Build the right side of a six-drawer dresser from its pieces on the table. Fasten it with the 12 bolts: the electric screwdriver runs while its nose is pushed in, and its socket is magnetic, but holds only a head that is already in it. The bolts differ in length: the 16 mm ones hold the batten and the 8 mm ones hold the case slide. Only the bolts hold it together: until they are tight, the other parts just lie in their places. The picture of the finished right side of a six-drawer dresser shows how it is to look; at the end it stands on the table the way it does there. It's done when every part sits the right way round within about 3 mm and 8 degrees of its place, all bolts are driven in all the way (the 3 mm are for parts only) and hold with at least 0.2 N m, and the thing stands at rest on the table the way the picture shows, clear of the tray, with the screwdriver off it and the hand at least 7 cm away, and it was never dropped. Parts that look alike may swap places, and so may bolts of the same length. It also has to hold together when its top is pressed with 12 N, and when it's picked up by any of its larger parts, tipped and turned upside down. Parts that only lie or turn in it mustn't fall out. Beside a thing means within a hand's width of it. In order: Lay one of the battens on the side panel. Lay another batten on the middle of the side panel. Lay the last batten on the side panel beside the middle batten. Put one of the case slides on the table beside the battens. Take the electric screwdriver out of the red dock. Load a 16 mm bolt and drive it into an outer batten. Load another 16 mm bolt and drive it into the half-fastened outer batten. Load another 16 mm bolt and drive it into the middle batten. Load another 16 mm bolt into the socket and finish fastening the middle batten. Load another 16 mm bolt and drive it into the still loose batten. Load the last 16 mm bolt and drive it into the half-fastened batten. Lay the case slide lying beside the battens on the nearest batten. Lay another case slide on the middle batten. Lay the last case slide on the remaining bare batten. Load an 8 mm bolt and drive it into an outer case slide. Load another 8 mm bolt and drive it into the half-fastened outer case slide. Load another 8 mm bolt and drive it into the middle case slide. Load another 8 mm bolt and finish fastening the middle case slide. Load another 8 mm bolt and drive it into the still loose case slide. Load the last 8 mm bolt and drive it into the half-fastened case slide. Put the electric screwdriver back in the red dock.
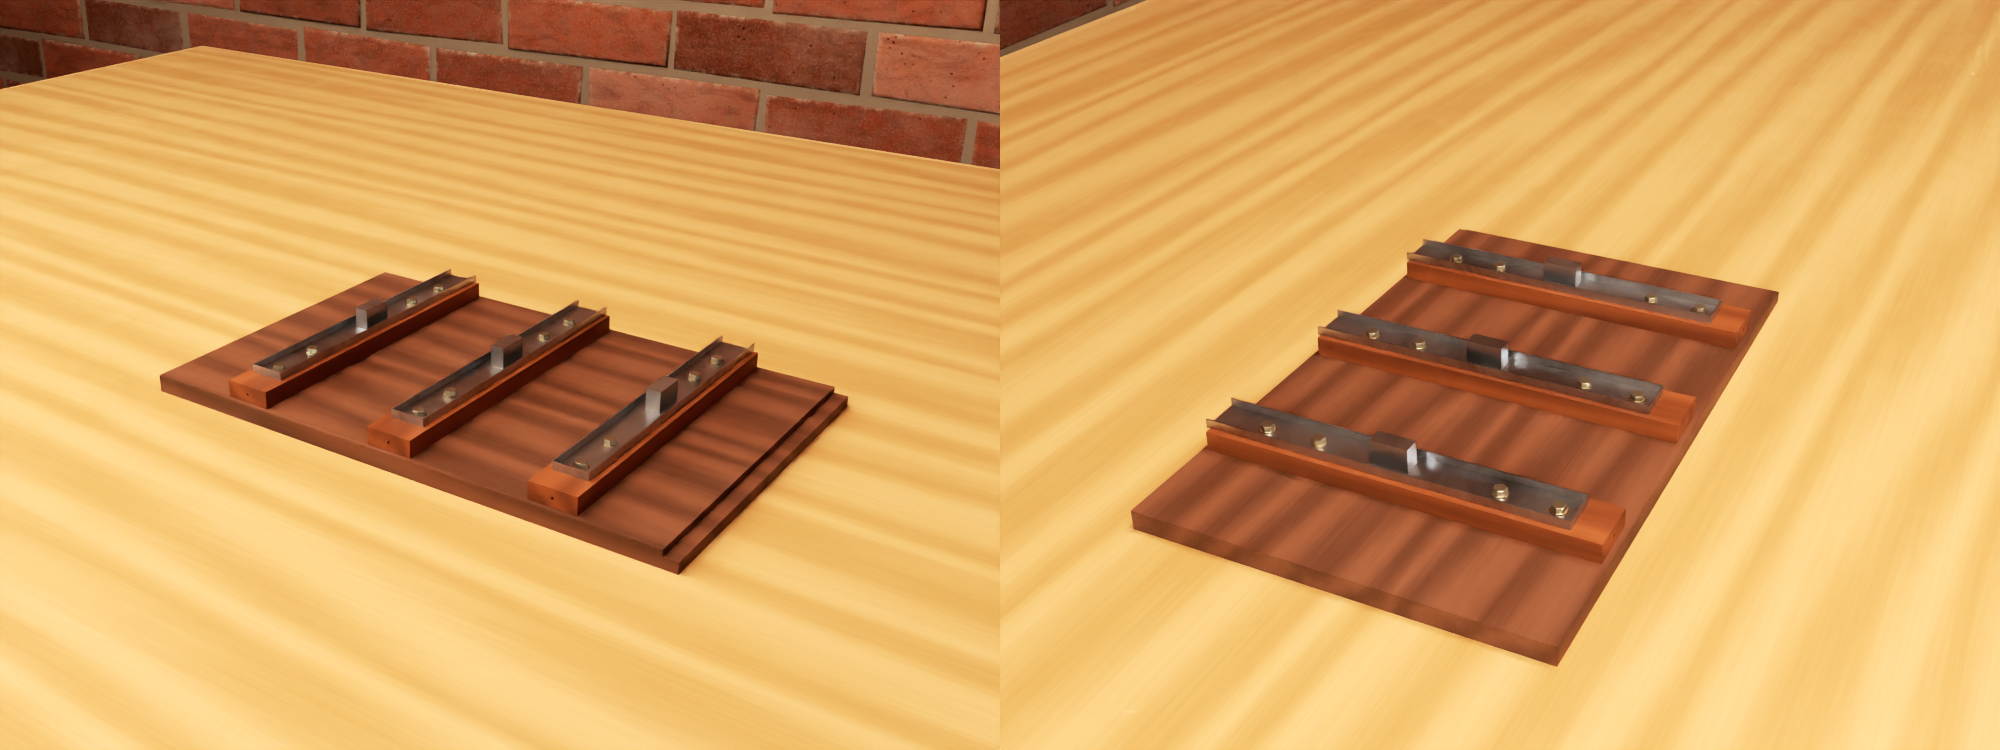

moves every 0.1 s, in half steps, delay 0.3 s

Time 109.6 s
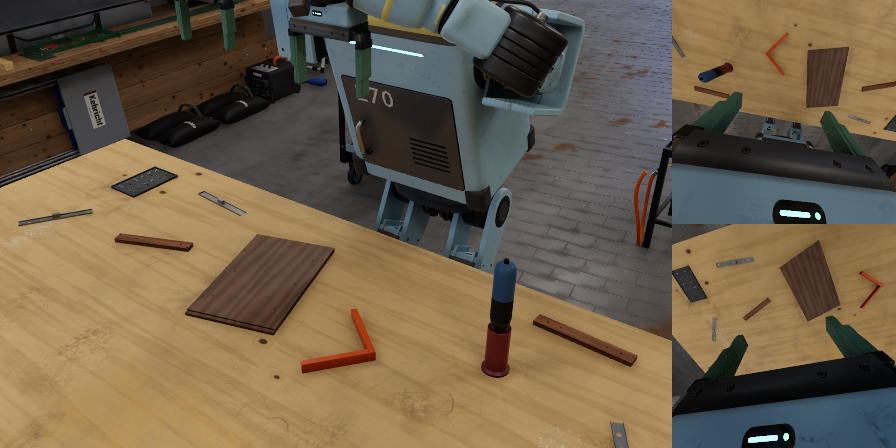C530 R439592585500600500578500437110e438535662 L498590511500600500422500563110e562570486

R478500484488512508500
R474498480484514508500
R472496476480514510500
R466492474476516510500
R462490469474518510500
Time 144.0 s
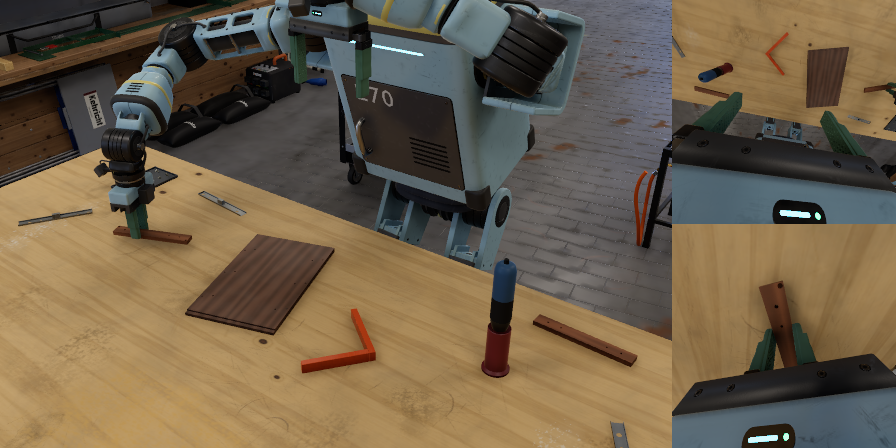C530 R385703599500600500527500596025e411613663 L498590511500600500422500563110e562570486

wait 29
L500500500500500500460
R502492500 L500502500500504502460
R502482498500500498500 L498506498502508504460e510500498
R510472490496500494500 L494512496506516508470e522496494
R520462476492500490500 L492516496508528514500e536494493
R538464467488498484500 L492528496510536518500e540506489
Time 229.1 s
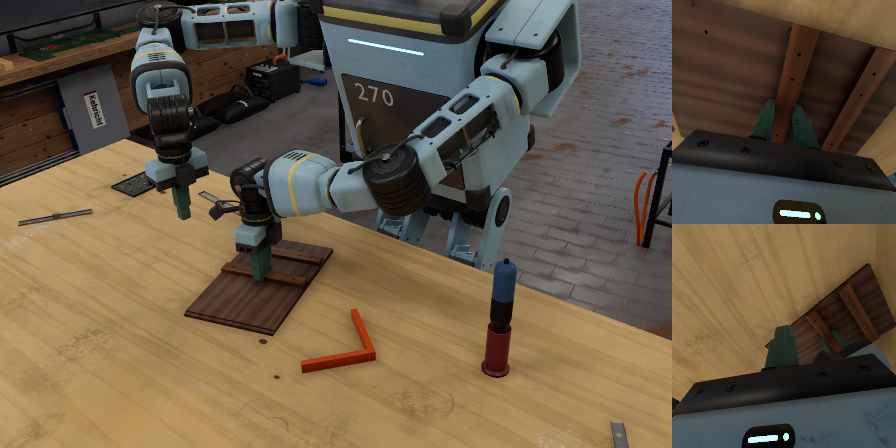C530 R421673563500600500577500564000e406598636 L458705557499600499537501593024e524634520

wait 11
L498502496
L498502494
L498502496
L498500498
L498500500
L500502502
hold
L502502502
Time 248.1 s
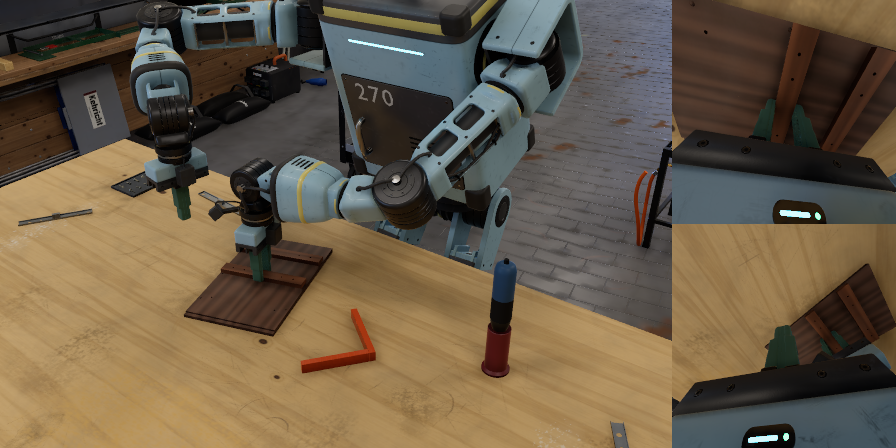C530 R421673563500600500577500564000e406598636 L458705557499600499536501593024e528643524

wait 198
L500500500
L500498500
L500496498
L500494496500498500500
L500494496
L500496498500498500500
L500498498500496500500
L500500498
hold
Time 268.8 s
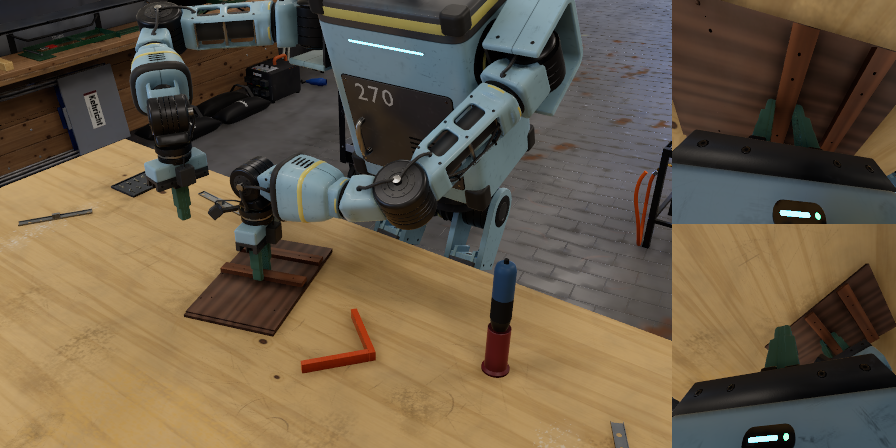C530 R421673563500600500577500564000e406598636 L458704556499600499535501594024e528643523

L498502500
hold
L500500500
hold
hold
hold
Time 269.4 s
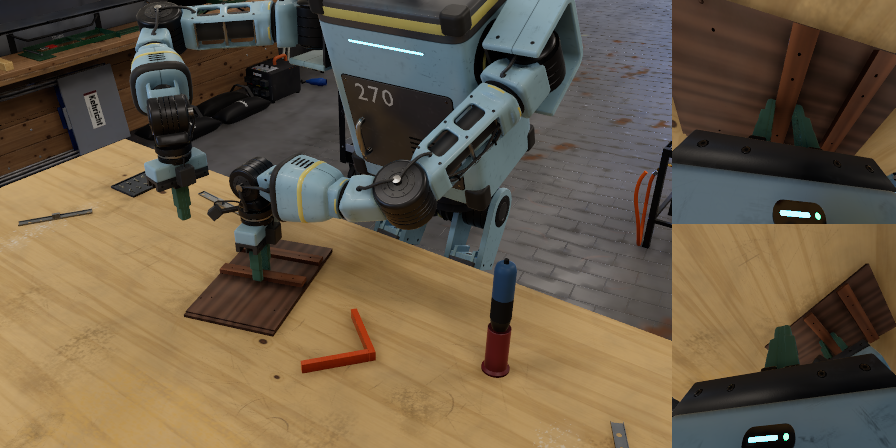C530 R421673563500600500577500564000e406598636 L458704556499600499534501594024e528643524

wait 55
L500502500
L500504502
L500504502
L500504500
hold
L500500498
L500500500
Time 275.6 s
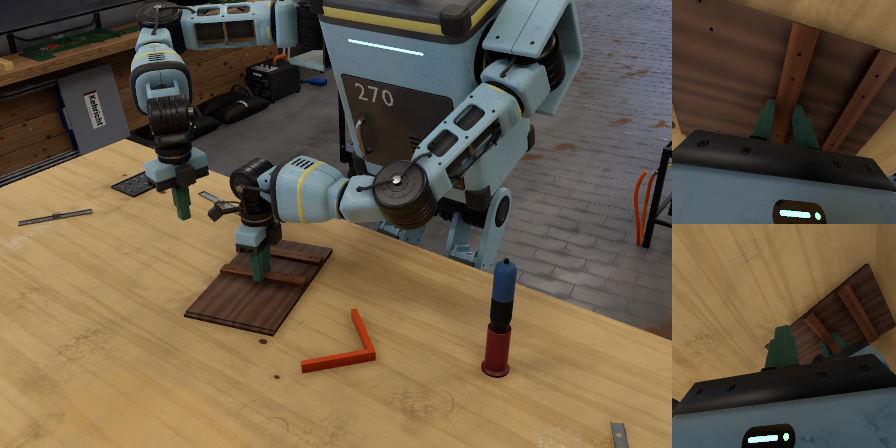C530 R421673563500600500577500564000e406598636 L458705556499600499534501594024e528643524

L498502500
L500502502
hold
L502504502
hold
L502504500
L502502498
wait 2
L500502500
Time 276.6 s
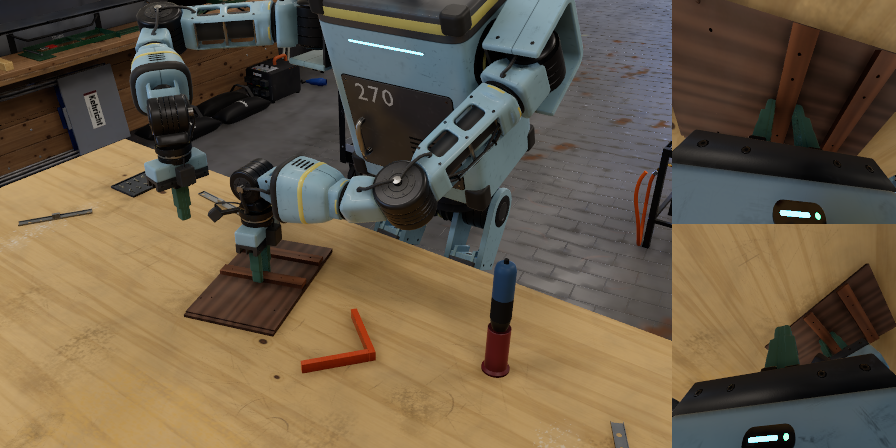C530 R421673563500600500577500564000e406598636 L458706556499600499534501594024e528644524

hold
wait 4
Le517548540
hold
L502504500
hold
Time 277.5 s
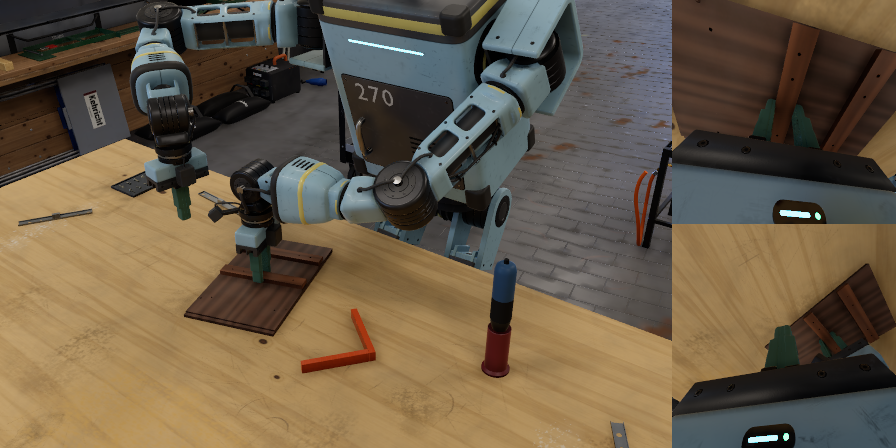C530 R421673563500600500577500564000e406598636 L458705556499600499534501594024e530648527

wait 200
L502502500500500498515
L502502500500500498513
hold
hold
hold
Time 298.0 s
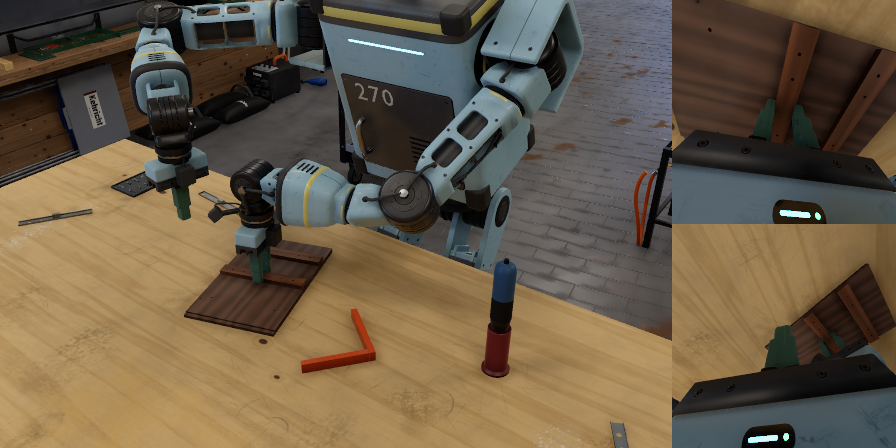C530 R421673563500600500577500564000e406598636 L458706556499600499534501594024e531650529

hold
L498498500
L498496500
L500488500
L500472500
L502458496
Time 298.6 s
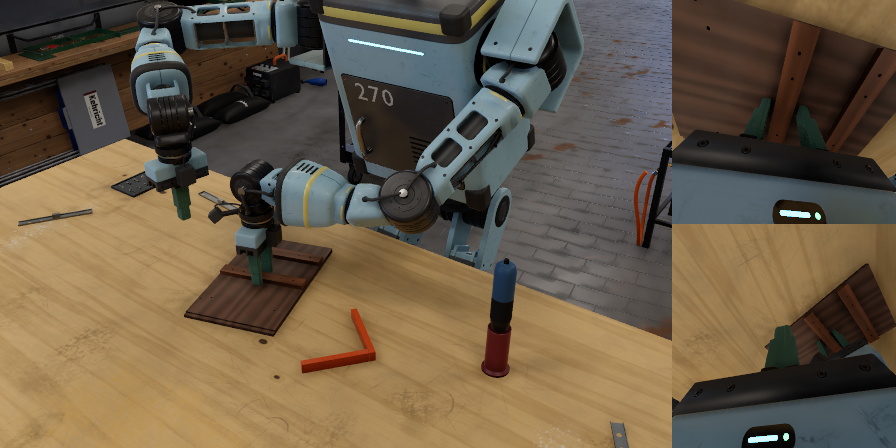C530 R421673563500600500577500564000e406598636 L458706556500600499534501594037e530649529

L506444490500498500500
L512436480498496502500
L520432468498494502500
L533436456498492502526e521474440
L541440447496488502500e527452418
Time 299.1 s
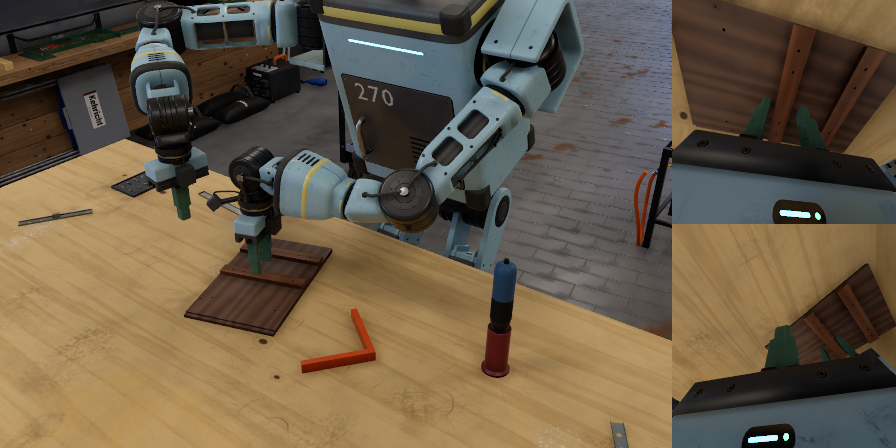C530 R421673563500600500577500564000e406598636 L459697555500600499534501594037e530648526

L547440439496488502500e533438410
L549442437498488502500e539428413
L551444437498488502500e545428419
L553444435498486502500e551438431
L553450435498486504500e557444439
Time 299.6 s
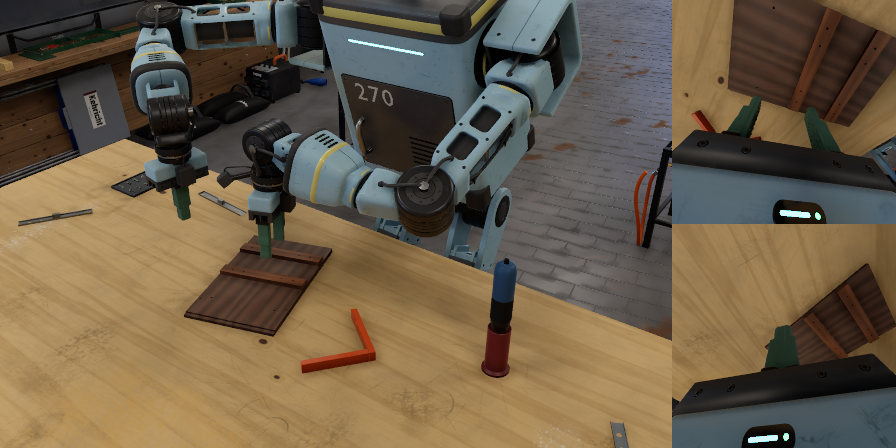C530 R421673563500600500577500564000e406598636 L469678541496600495524505597063e539634504

L551452435496486504500
L553454439496486502500
L557456439498488502500e567466463
L559460439498488504500e573450461
L561460439496486504500
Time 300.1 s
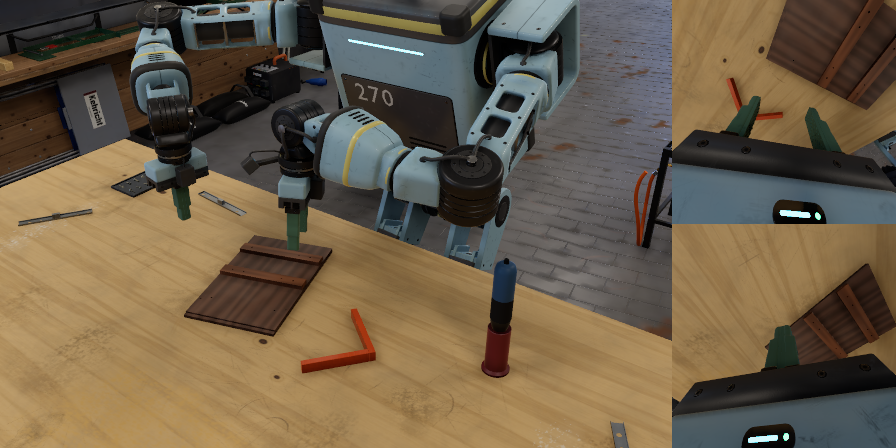C530 R421673563500600500577500564000e406598636 L482665525493599492513509599063e551622490

L563464441496486504500
L563466441496486506500
L567470439498484504500e588478485
L569476441498484504500
L569478443496486506500
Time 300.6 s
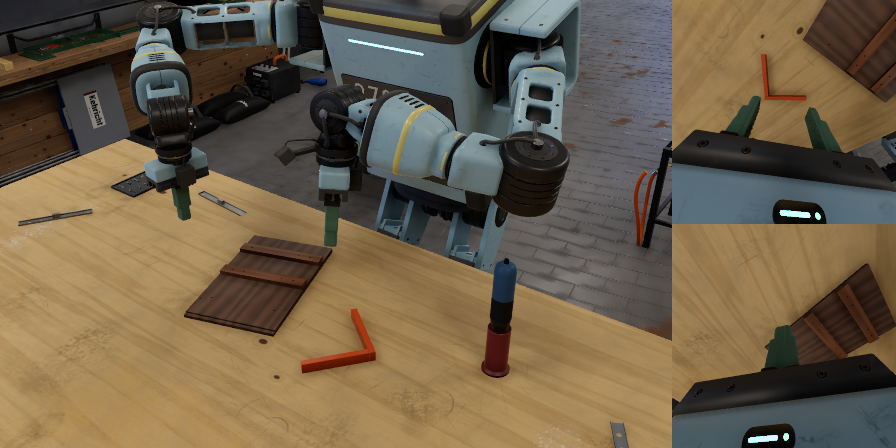C530 R421673563500600500577500564000e406598636 L499652506490599488498512599063e575612479

L573484445496486506500
L575486443498486506500
L579488443498484506500
L581490445498484506500
L581496449498484506500
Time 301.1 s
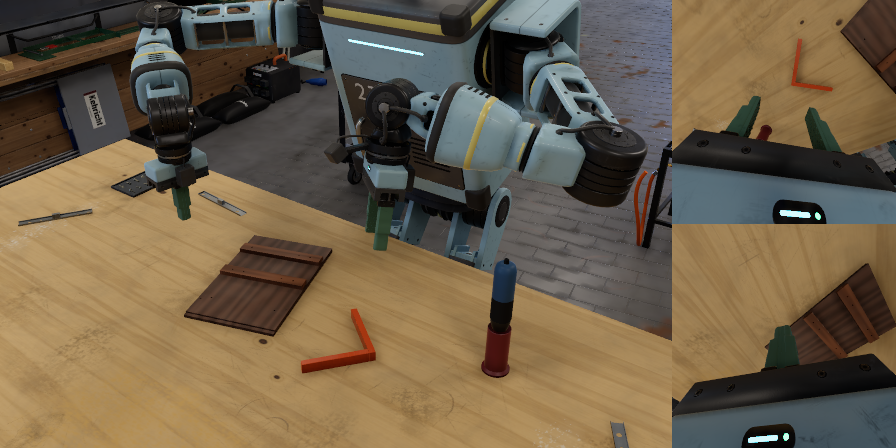C530 R421673563500600500577500564000e406598636 L518646490487598483484515598063e601608479

L581502451496486506500
L583504451496486506500
L585504453498484506500
L585508453498484508500
L583514455498486508500
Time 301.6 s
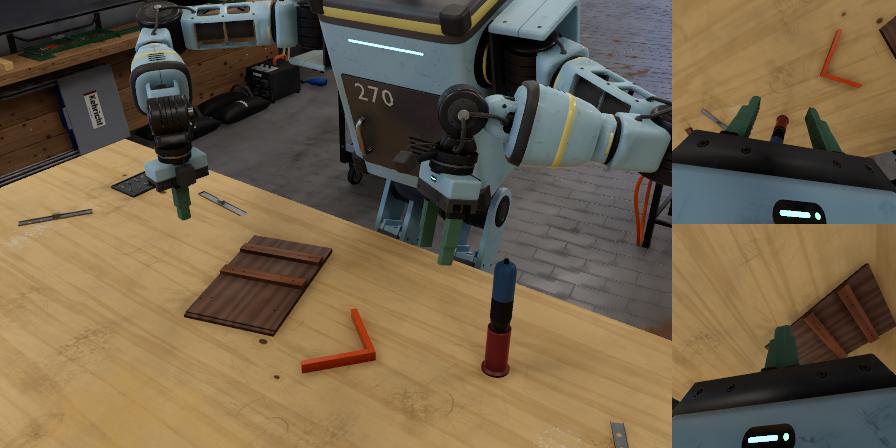C530 R421673563500600500577500564000e406598636 L540645475483596479469515594063e628604488

L583518459498486506500
L585522461498486506500
L583526461498486508500
L583528461498486508500
L583530465498488508500
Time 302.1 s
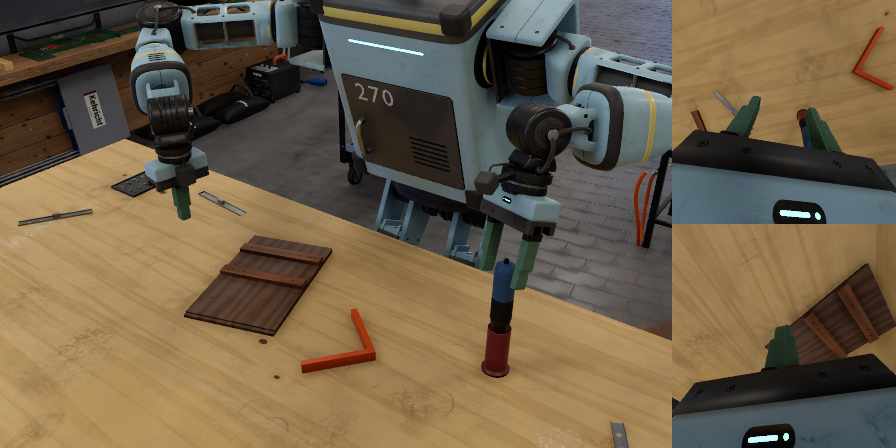C530 R421673563500600500577500564000e406598636 L563649462480595475455514588063e648597503

L582534469498488508500e531480546
L582536471498488506500
L580538471498488506500
L580546473500488506500
L576540473498488508500
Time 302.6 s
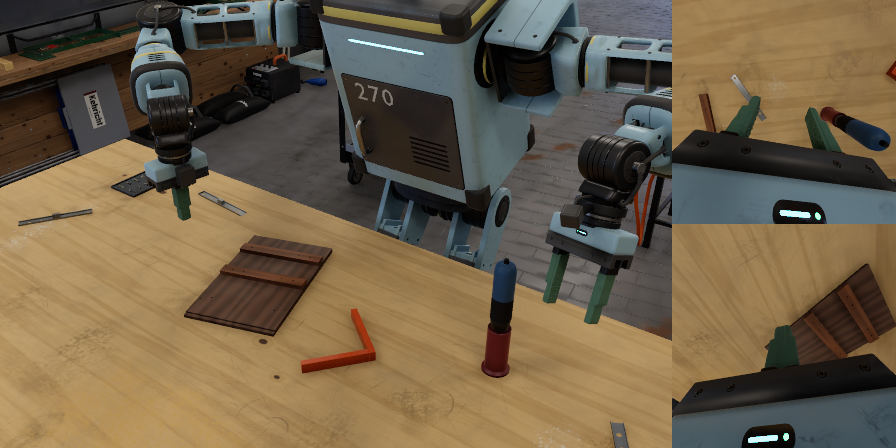C530 R421673563500600500577500564000e406597636 L585657452476592470444512582063e658590517

L576544477500488508500
L576546479500488506500
L578550479498488506500
L578552481498488508500
L576550483500490508500
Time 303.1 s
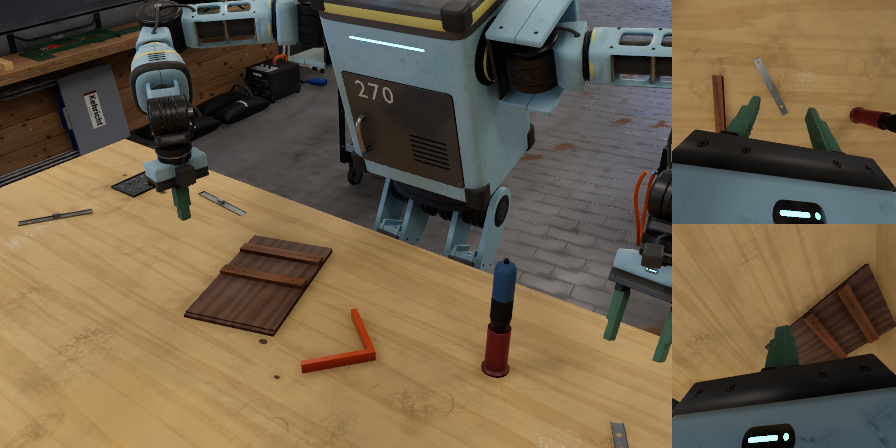C530 R421673563500600500577500564000e406597636 L604668445474591467435508576063e660587521

L576550485500490506500e500524500
L576552485498490506500
L576556487498490506500
L572554485498490506500
L566560489500492506500
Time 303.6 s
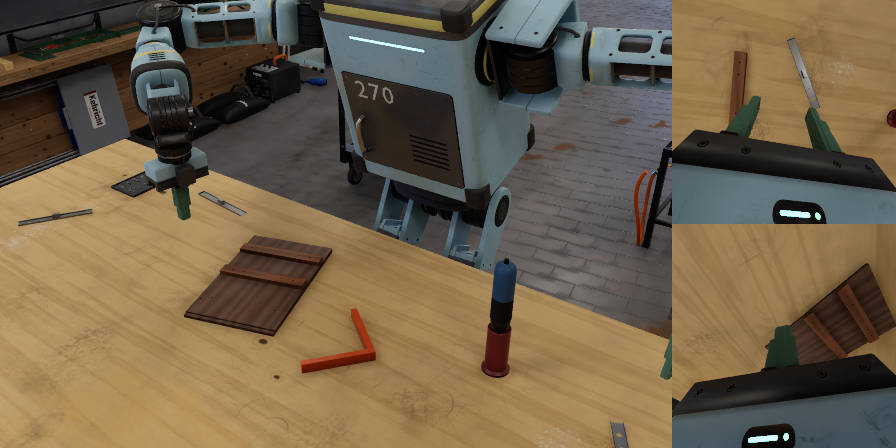C530 R421673563500600500577500564000e406598636 L625682440471589464427504568063e661590521

L548554491500494504500
L532546494500496502500
L516532498
L506518500
L502508502
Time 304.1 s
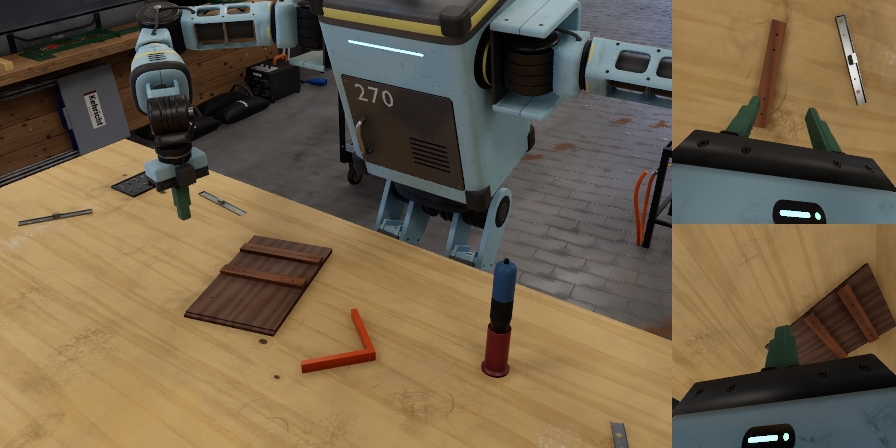C530 R421673563500600500577500564000e406598636 L643697436469587461422500562063e658600517

hold
hold
hold
hold
hold
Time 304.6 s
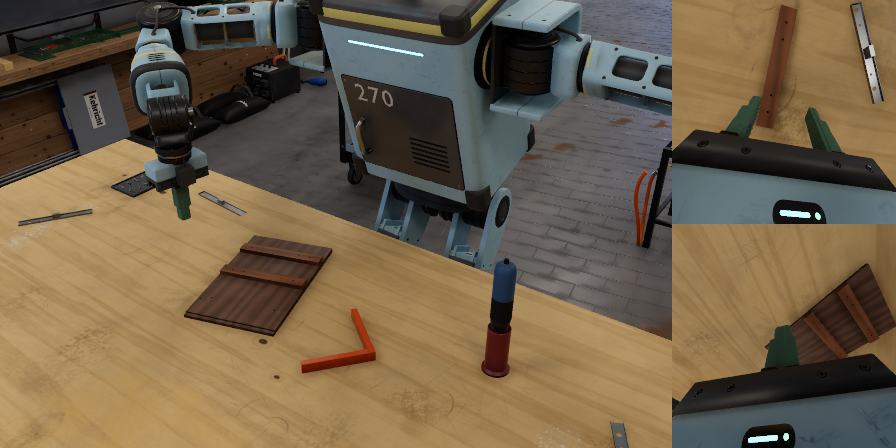C530 R421673563500600500577500564000e406598636 L646702436469587461421500562063e656602514

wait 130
L500500500500500500482
L500498498502494502500
L500496498506488504500
L498490494510478508500
L498484490516464512500
L496482490522452514500
L494480490526444516500
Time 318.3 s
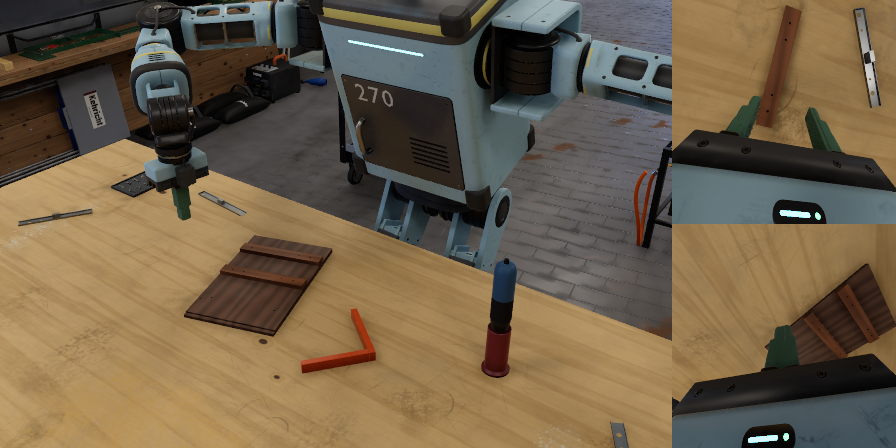C530 R421673563500600500577500564000e406598636 L645700435470587462416495554061e656601514

L494478488528438516500
L496480488528436516500
L496482488526436514500
L496486488524436512500
L496488488524436512500
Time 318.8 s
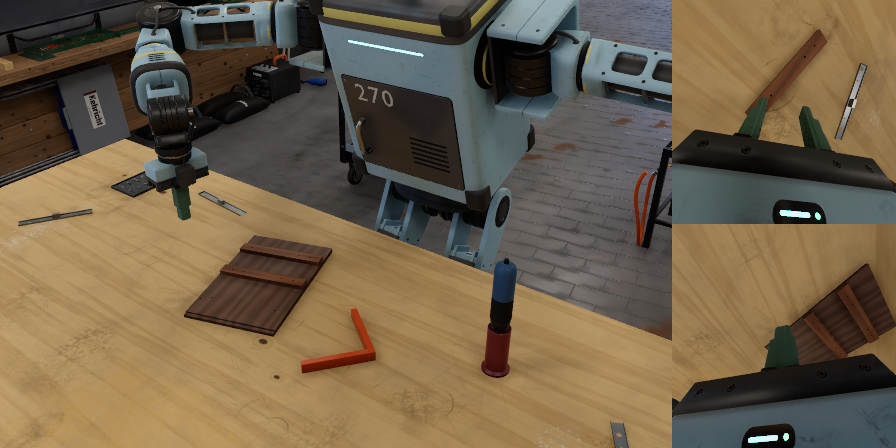C530 R421673563500600500577500564000e406598636 L644695432476592469403475501045e655599512

L496490490522436512500
L494490490522434510500
L494492488520434510500
L494496486520434508500
L494500486520432506500
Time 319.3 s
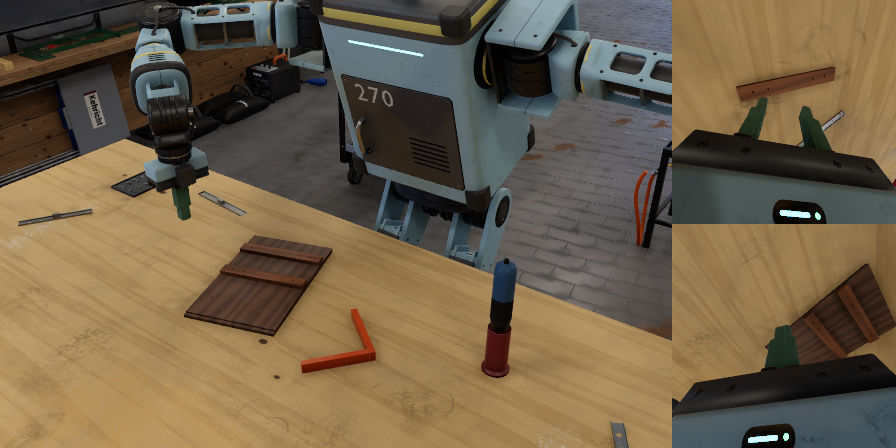C530 R421673563500600500577500564000e406598636 L643692429482596477425472440045e652599508

L494502488518432506500
L496502488516434504500
L496502488516434502500
L494506488516432502500
L494508486514430502500
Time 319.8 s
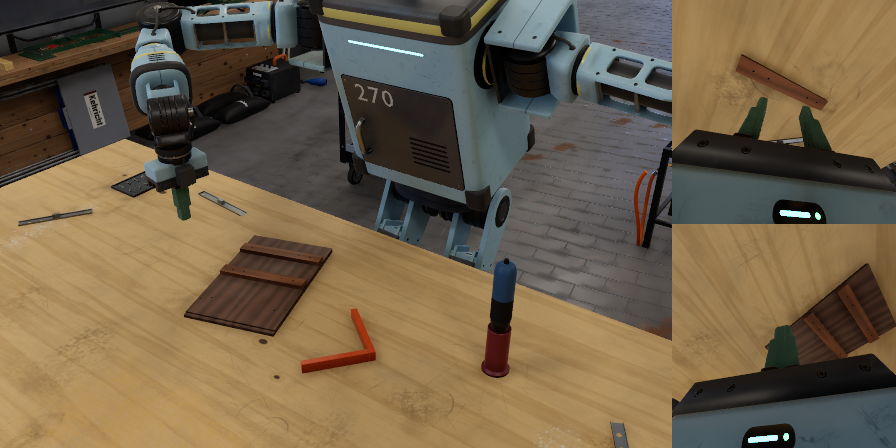C530 R421673563500600500577500564000e406598636 L642691426488598485477483404045e647602503

L496510486514432500500e466512470
L496512486514432498500
L494512484510432498500
L496522490510436496500
L496524492510444496500
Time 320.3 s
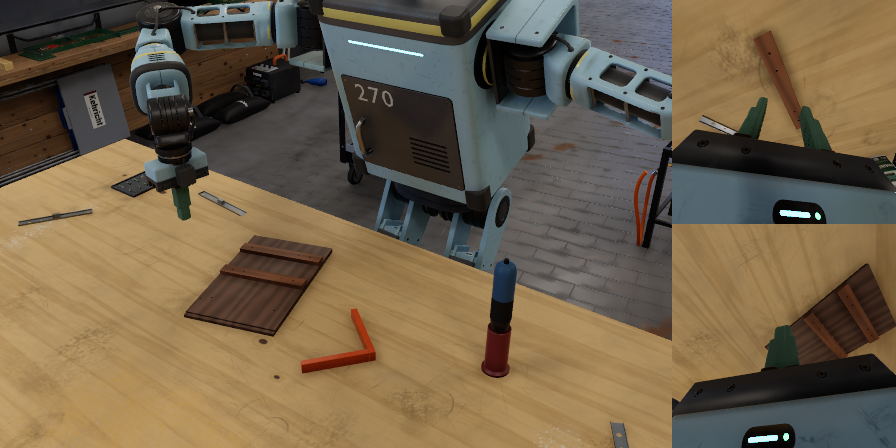C530 R421673563500600500577500564000e406598636 L640693422494600494540496408045e639606495

L496528494506456496500
L498532496504470496500
L498530498502484498500
L500522498
L502512500
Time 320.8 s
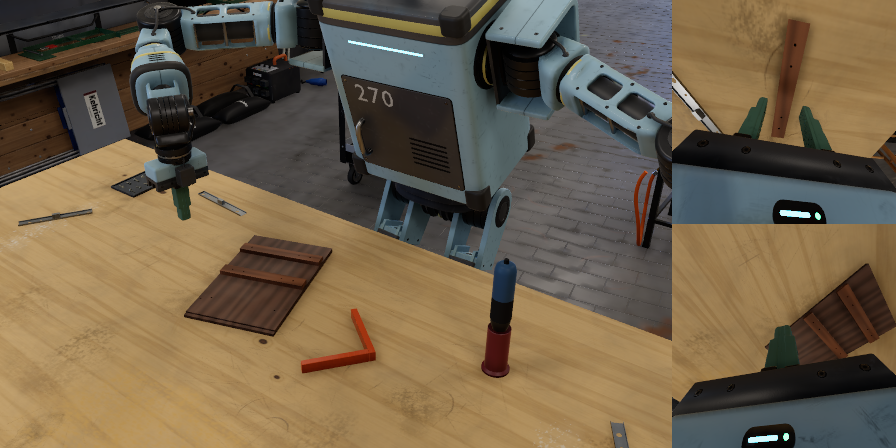C530 R421673563500600500577500564000e406598636 L639701420499600500578501437045e628613490

hold
hold
hold
hold
hold
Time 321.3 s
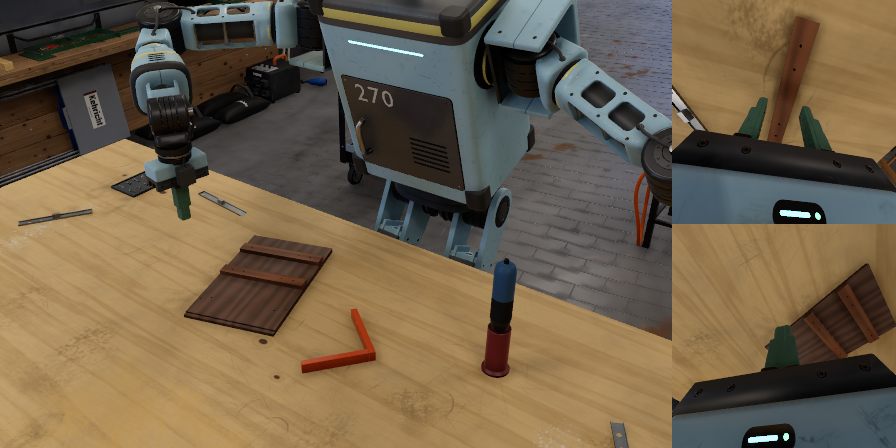C530 R421673563500600500577500564000e406598636 L639704420500600500579500438045e626616489

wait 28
L500500500500500500492
L502504502
L502506504
L502508504
L504508502
L504508502
L504508502500502500500
L502508502
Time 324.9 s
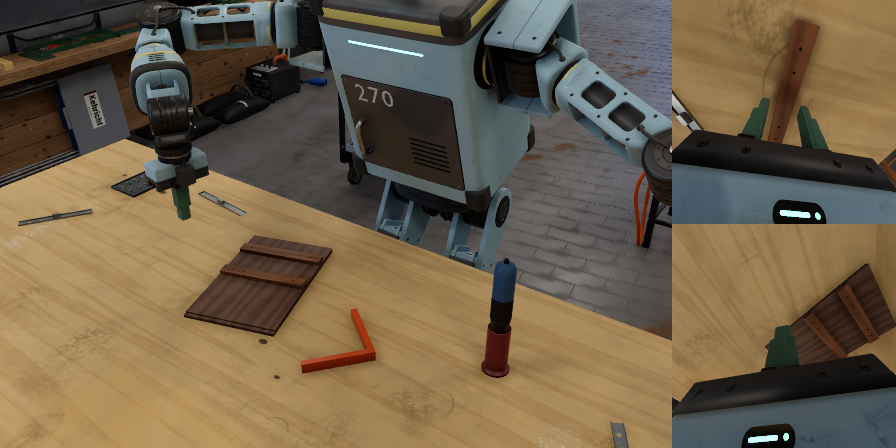C530 R421673563500600500577500564000e406598636 L640705421500600500579500439037e626617489

L500508502
L500506500
L500506500
L500506500
L502506498
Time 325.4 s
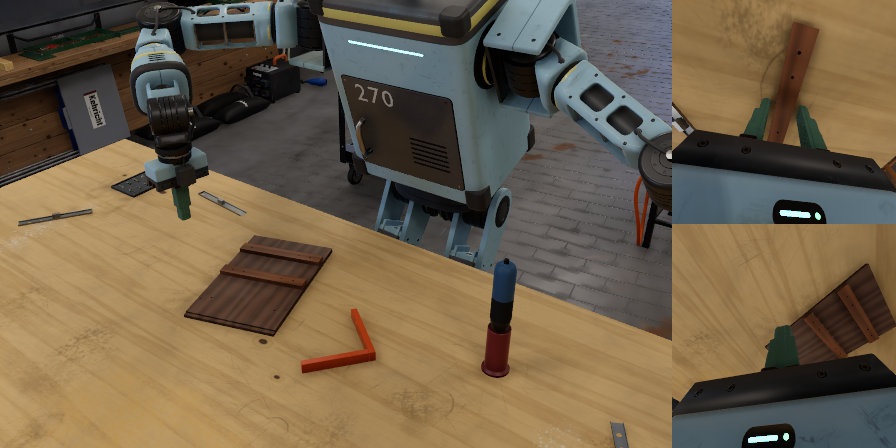C530 R421673563500600500577500564000e406598636 L640707421499600500578500438037e625619489

L500504500
L498504500
L500504500
L500506500
L502504500e486510498
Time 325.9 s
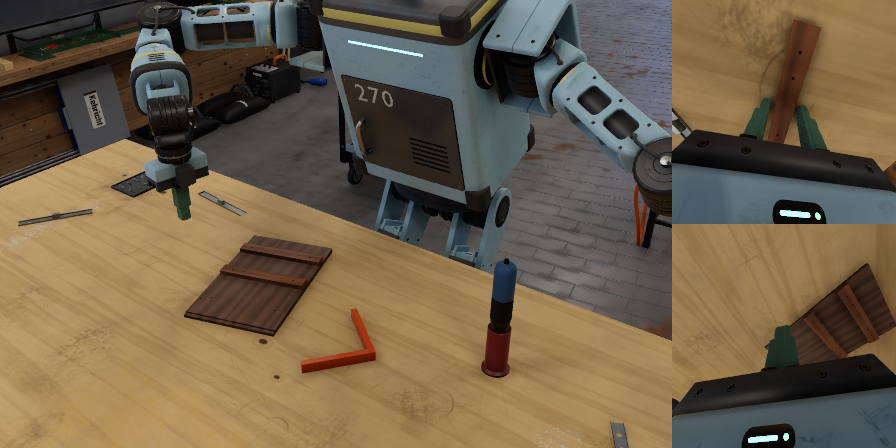C530 R421673563500600500577500564000e406598636 L640708421499600500578500438037e623620489

L500500500
hold
hold
hold
hold
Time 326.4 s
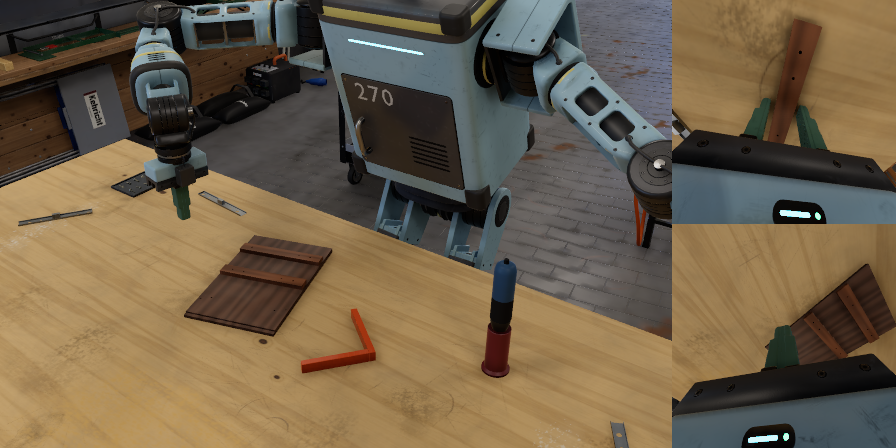C530 R421673563500600500577500564000e406598636 L640709421500600500578500438037e622621489

hold
L500500500
L502496500
L502494502500500500462
hold
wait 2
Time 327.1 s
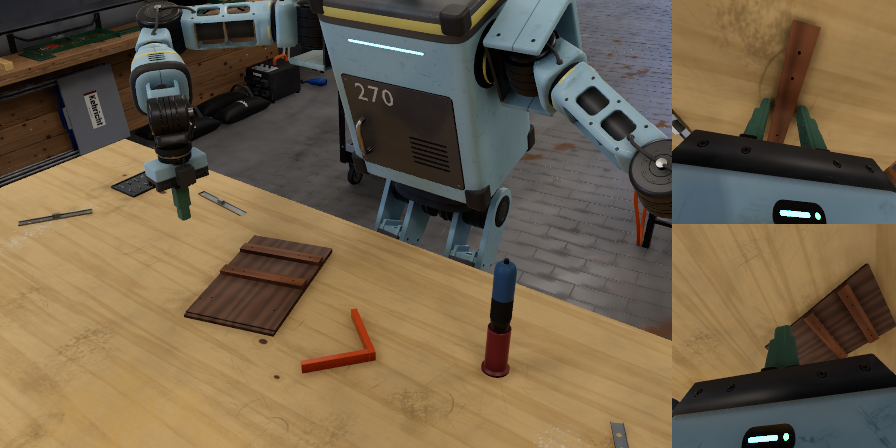C530 R421673563500600500577500564000e406598636 L640708421499600500578500438036e622621489

L500498500
L500494500
L500486500
L500474500
L502468500
L500480500
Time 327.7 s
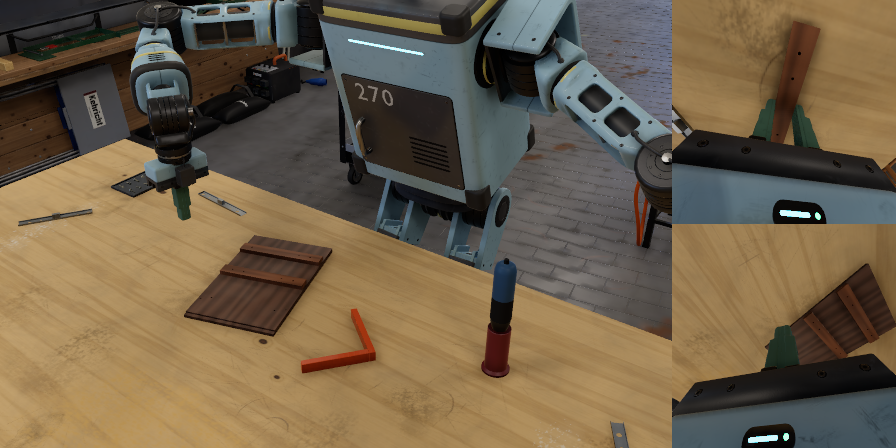C530 R421673563500600500577500564000e406598636 L640707421500600500578500438024e625618489

hold
hold
hold
hold
hold
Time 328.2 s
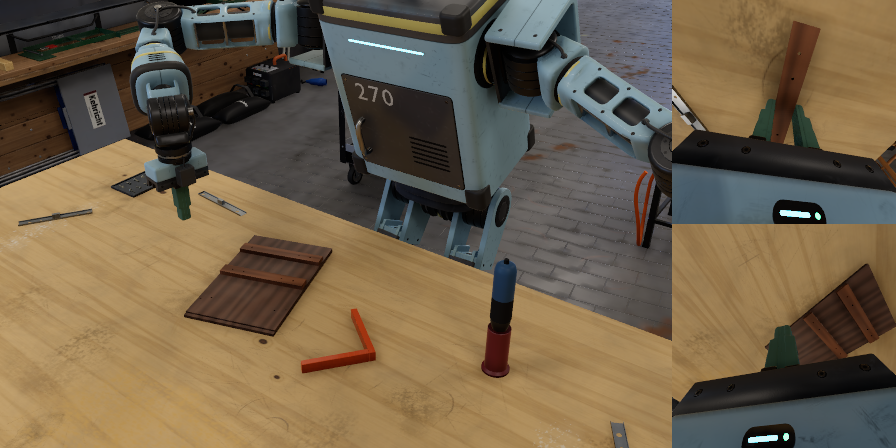C530 R421673563500600500577500564000e406598636 L640702421500600500578500438024e628614490

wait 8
L500496500
L496490500500502500500
L490482504500506500500
L474474508500514500500
L456472509500524500500
L432476513502536502500
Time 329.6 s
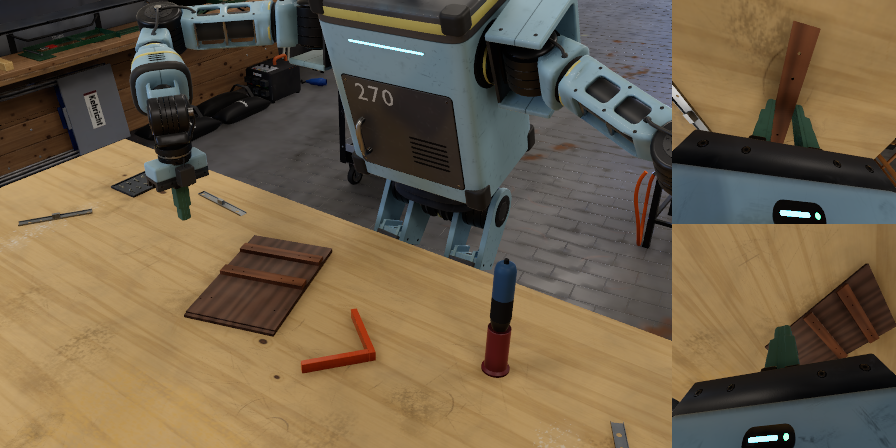C530 R421673563500600500577500564000e406598636 L639700422500600500577500436024e630612491

L416480517502544502500
L410484521500548500500
L406488525500552500500
L406492527500552500500
L406492525500552500500
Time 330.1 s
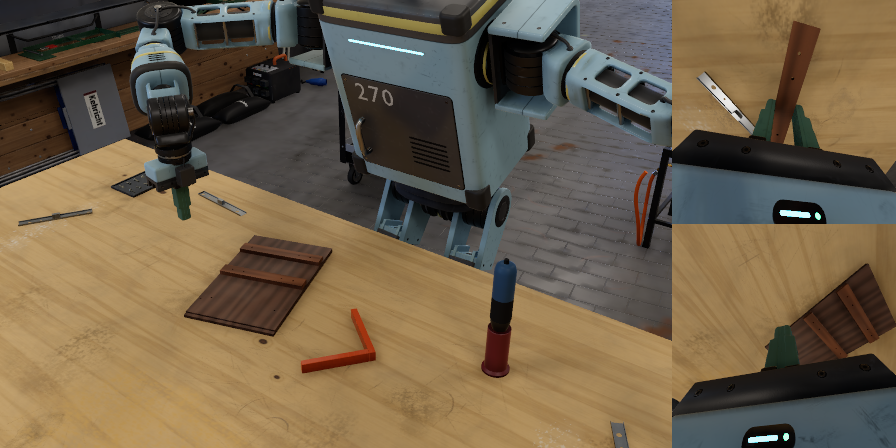C530 R421673563500600500577500564000e406598636 L621694426500600500550500414024e636605494

L408492527502552500500
L410494531502552502500
L410494531500554502500
L414494529500552500500
L412494531500552500500e472498480
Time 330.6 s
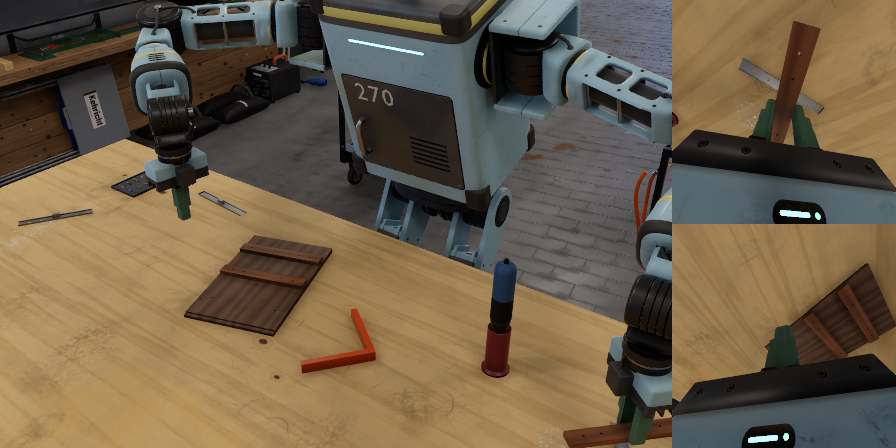C530 R421673563500600500577500564000e406598636 L596692434500600500503500400024e635605492

L412494533502552500500
L413494535502552500500
L415494535500552500500
L417496535500552500500
L413496537500554500500
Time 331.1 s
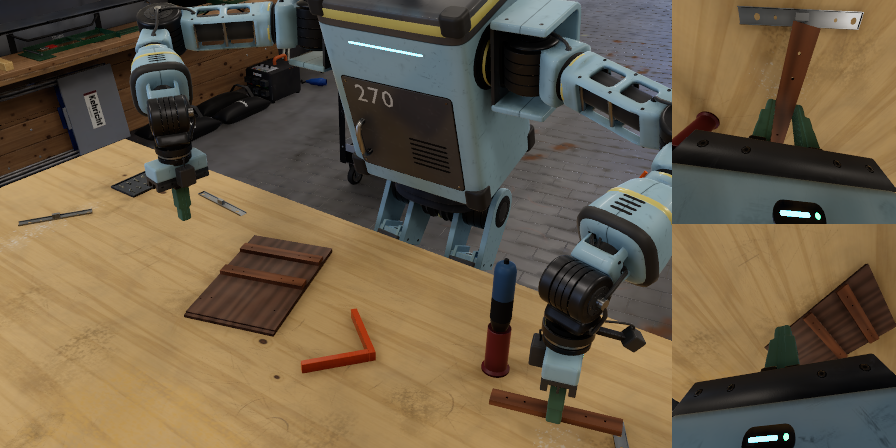C530 R421673563500600500577500564000e406598636 L572690443500600501454501411024e627605488

L413498541500554502500e452502479
L413500545500554500500
L413498543500556500500
L415502541502556500500
L413500543500556502500e436504481
